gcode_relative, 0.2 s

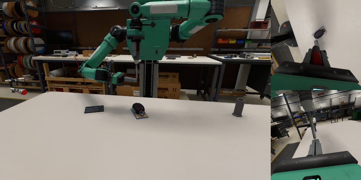R 491 -37 950, 0 100 -10, 100 0 0, 2. L 490 -30 1102, 0 0 -100, 94 -35 0, 30. Base. Camera 1291 103 1170, -93 -16 -33, -17 99 0

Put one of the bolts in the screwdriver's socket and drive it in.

T1 G91 G1 X0.0 Y0.0 Z0.0 A0.0 B0.0 C0.0 S0.1
T2 G91 G1 X0.2 Y0.3 Z0.0 A0.3 B-0.1 C8.7 S0.0
